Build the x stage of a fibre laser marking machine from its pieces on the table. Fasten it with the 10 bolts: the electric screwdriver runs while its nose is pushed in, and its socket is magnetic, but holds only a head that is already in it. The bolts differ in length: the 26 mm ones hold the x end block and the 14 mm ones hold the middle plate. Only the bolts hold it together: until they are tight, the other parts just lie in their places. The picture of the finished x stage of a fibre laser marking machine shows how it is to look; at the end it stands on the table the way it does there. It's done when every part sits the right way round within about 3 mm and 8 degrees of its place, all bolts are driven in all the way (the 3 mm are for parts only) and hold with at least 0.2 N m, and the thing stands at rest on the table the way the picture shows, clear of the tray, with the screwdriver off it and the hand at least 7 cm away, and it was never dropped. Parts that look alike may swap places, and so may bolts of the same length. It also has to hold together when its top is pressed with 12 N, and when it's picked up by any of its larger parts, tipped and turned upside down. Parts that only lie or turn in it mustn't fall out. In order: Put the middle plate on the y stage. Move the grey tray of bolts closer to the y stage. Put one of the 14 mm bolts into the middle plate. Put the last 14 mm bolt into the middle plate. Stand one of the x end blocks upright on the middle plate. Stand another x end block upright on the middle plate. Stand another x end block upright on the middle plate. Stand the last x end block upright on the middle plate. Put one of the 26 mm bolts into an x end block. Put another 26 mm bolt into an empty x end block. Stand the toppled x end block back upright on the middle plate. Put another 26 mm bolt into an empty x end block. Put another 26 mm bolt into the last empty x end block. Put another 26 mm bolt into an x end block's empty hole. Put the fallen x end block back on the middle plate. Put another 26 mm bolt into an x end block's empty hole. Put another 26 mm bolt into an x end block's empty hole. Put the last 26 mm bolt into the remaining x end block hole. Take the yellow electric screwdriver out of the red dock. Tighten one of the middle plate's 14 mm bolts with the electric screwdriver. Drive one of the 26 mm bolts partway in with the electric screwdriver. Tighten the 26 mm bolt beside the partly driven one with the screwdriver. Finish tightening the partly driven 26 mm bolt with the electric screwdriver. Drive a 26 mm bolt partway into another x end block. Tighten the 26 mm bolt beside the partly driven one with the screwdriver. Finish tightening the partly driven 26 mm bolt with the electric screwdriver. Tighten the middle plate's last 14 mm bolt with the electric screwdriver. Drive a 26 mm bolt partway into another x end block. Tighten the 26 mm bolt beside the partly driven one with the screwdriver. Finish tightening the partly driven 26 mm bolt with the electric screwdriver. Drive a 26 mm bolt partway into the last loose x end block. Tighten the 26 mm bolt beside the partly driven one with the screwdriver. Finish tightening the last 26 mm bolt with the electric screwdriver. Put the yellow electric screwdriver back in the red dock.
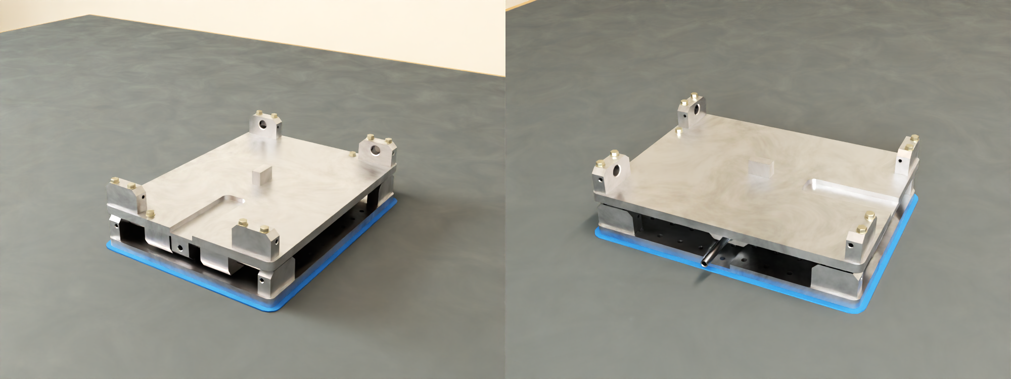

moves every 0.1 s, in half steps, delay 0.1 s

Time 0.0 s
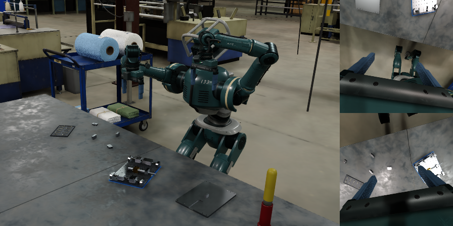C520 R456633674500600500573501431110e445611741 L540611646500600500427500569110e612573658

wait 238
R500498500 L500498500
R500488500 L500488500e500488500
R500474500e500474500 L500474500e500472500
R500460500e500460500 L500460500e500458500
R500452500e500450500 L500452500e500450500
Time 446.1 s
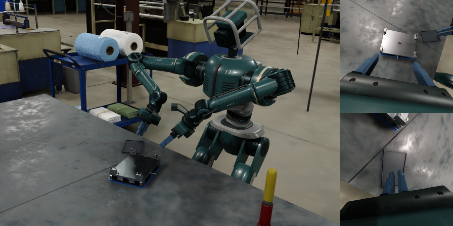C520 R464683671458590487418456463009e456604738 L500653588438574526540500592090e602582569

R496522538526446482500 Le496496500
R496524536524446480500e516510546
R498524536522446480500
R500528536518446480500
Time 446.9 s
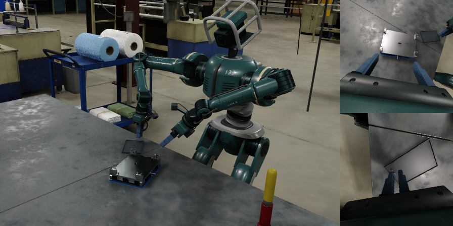C520 R464694686492600497467495406012e461607755 L500653588438574526540500592090e602582569

R501512508505478492500
R502506502502488496500
hold
hold
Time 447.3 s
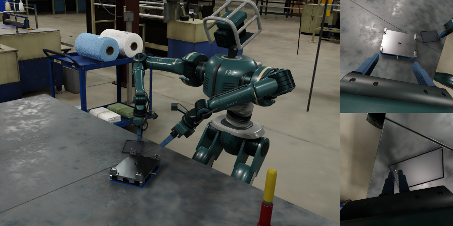C520 R464697688500600500484500401012e461607755 L500653588438574526540500592090e602582569

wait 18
R500502502
R500508502
R500512502
R500516500
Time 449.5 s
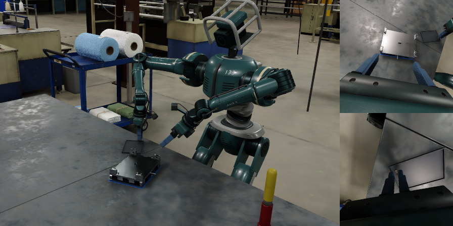C520 R464698688500600500484500401012e461608755 L500653588438574527540500592090e602582569

R500514500
R498512500
R498508500
hold
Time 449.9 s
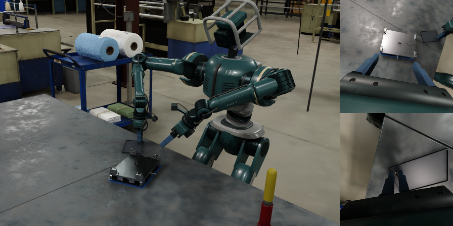C520 R464701688500600500484500401012e460608753 L500653588438574526540500592090e602582569

R500500498
R500500496
R500500496500500500497
R500500498500500500506
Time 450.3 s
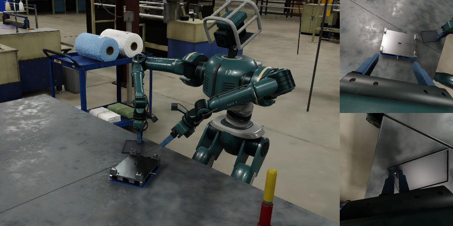C520 R464701687500600500484500401012e460608753 L500653588438574526540500592090e602582569

R500500500500500502514
R500502500501500506500
R500502500503500512496
R502502502504500519500
